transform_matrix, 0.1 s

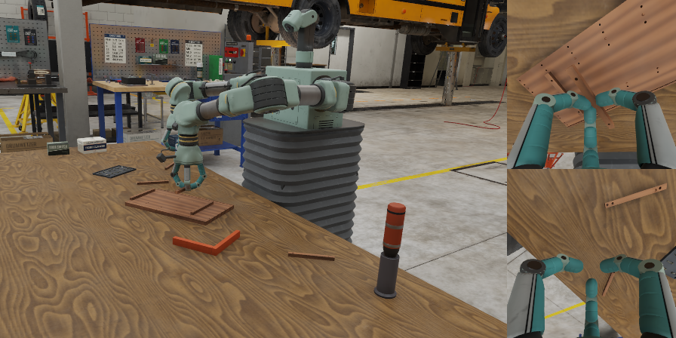R 408 -272 109, -2 -3 -100, 48 -88 2, 28, tips 0 -22 133, 19 11 133, -19 11 133. L 526 70 64, 0 0 -100, 49 -87 0, 5, tips 0 15 132, 6 -6 131, -7 -6 130. Base. Camera 1083 1269 502, -54 -80 -27, -84 55 4
right matrix: 0.878 0.479 -0.023 0.408 0.478 -0.878 -0.035 -0.272 -0.037 0.019 -0.999 0.109; gripper: 0.028; thumb: 0.000 -0.022 0.133; index: 0.019 0.011 0.133; middle: -0.019 0.011 0.133
left matrix: 0.872 0.490 -0.002 0.526 0.490 -0.872 0.000 0.070 -0.001 -0.001 -1.000 0.064; gripper: 0.005; thumb: 0.000 0.015 0.132; index: 0.006 -0.006 0.131; middle: -0.007 -0.006 0.130
base: 0.000 0.000 0.000

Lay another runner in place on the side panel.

right matrix: 0.877 0.479 -0.024 0.408 0.478 -0.878 -0.036 -0.272 -0.038 0.020 -0.999 0.109
left matrix: 0.869 0.494 -0.004 0.524 0.494 -0.869 -0.003 0.076 -0.005 0.001 -1.000 0.040; gripper: 0.000; thumb: 0.000 0.007 0.128; index: 0.000 0.000 0.125; middle: -0.001 0.000 0.125
